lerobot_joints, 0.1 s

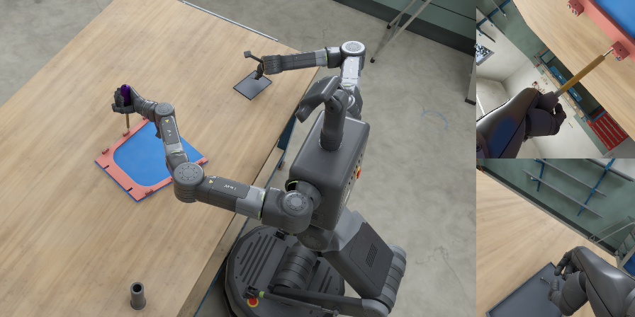R joints 65 80 -69 115 39 -88 123, 458 -488 31, 24 2 -97, 18 -98 3, 0, tips 17 36 106, 18 58 108, 7 43 74, -10 41 66, -21 39 59. L joints 92 11 -93 60 3 -46 -3, 802 68 178, 83 55 -10, -53 83 14, 0, tips 36 -63 103, 20 -35 71, 5 -34 70, -9 -30 67, -21 -29 65. Torso joints 190. Base. Camera 1 1078 1631, 17 -57 -80, -89 -43 12
{"right_j1.pos": 64.8, "right_j2.pos": 80.0, "right_j3.pos": -69.1, "right_j4.pos": 114.9, "right_j5.pos": 38.9, "right_j6.pos": -87.8, "right_j7.pos": 122.8, "right_grip.pos": 0, "right_thumb_x.pos": 17.4, "right_thumb_y.pos": 36.1, "right_thumb_z.pos": 106.3, "right_index_x.pos": 18.5, "right_index_y.pos": 57.9, "right_index_z.pos": 107.7, "right_middle_x.pos": 6.6, "right_middle_y.pos": 43.2, "right_middle_z.pos": 74.2, "right_ring_x.pos": -9.7, "right_ring_y.pos": 40.6, "right_ring_z.pos": 66.2, "right_little_x.pos": -21.1, "right_little_y.pos": 39.0, "right_little_z.pos": 59.5, "left_j1.pos": 92.3, "left_j2.pos": 11.0, "left_j3.pos": -92.9, "left_j4.pos": 60.5, "left_j5.pos": 2.9, "left_j6.pos": -45.8, "left_j7.pos": -2.8, "left_grip.pos": 0, "left_thumb_x.pos": 35.6, "left_thumb_y.pos": -62.7, "left_thumb_z.pos": 102.8, "left_index_x.pos": 19.8, "left_index_y.pos": -35.3, "left_index_z.pos": 70.9, "left_middle_x.pos": 5.5, "left_middle_y.pos": -33.8, "left_middle_z.pos": 70.5, "left_ring_x.pos": -8.8, "left_ring_y.pos": -29.7, "left_ring_z.pos": 66.7, "left_little_x.pos": -21.3, "left_little_y.pos": -28.8, "left_little_z.pos": 64.5, "t1.pos": 190.0, "forward.pos": 0.0, "left.pos": 0.0, "turn_left.pos": 0.0}

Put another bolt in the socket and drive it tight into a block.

{"right_j1.pos": 64.8, "right_j2.pos": 80.1, "right_j3.pos": -69.1, "right_j4.pos": 114.9, "right_j5.pos": 38.9, "right_j6.pos": -87.8, "right_j7.pos": 122.7, "right_grip.pos": 0, "right_thumb_x.pos": 17.4, "right_thumb_y.pos": 36.2, "right_thumb_z.pos": 106.3, "right_index_x.pos": 18.9, "right_index_y.pos": 58.1, "right_index_z.pos": 107.6, "right_middle_x.pos": 6.6, "right_middle_y.pos": 43.3, "right_middle_z.pos": 74.3, "right_ring_x.pos": -9.7, "right_ring_y.pos": 40.6, "right_ring_z.pos": 66.3, "right_little_x.pos": -21.0, "right_little_y.pos": 39.0, "right_little_z.pos": 60.1, "left_j1.pos": 92.2, "left_j2.pos": 11.1, "left_j3.pos": -93.0, "left_j4.pos": 60.6, "left_j5.pos": 2.8, "left_j6.pos": -45.8, "left_j7.pos": -2.8, "left_grip.pos": 0, "left_thumb_x.pos": 34.4, "left_thumb_y.pos": -64.9, "left_thumb_z.pos": 101.6, "left_index_x.pos": 20.8, "left_index_y.pos": -43.5, "left_index_z.pos": 56.7, "left_middle_x.pos": 5.4, "left_middle_y.pos": -43.8, "left_middle_z.pos": 58.5, "left_ring_x.pos": -10.1, "left_ring_y.pos": -41.1, "left_ring_z.pos": 53.7, "left_little_x.pos": -21.4, "left_little_y.pos": -38.9, "left_little_z.pos": 45.7, "t1.pos": 189.9, "forward.pos": 0.0, "left.pos": 0.0, "turn_left.pos": 0.0}
